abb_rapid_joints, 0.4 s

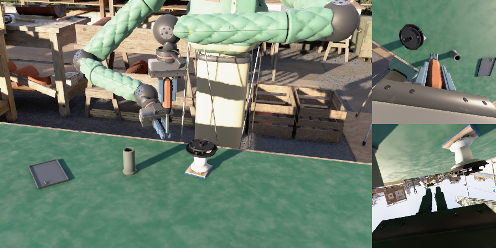R joints 19 46 -50 117 2 -27 -136, 709 -114 127, 77 54 -33, -57 82 1, 12. L joints 82 19 -92 99 81 -86 107, 720 -105 265, 1 0 -100, 44 -90 0, 29. Torso joints 795. Base. Camera 1753 144 668, -89 -16 -42, -19 98 3
T_ROB_R: MoveAbsJ [19.0,45.9,-50.2,117.1,1.7,-27.0,-135.5], vmax, fine, tool0;
T_ROB_R: g_MoveTo 11.6;
T_ROB_L: MoveAbsJ [82.4,18.9,-92.2,99.1,81.2,-86.3,106.8], vmax, fine, tool0;
T_ROB_L: g_MoveTo 28.6;
Set_torso [794.7];
Set_base [0.0,0.0,0.0];

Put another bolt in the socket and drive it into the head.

T_ROB_R: MoveAbsJ [18.8,46.8,-50.4,117.8,1.9,-27.3,-135.4], vmax, fine, tool0;
T_ROB_L: MoveAbsJ [82.8,19.0,-91.8,99.4,81.6,-86.8,106.9], vmax, fine, tool0;
T_ROB_L: g_MoveTo 0.0;
Set_base [0.0,0.1,0.0];
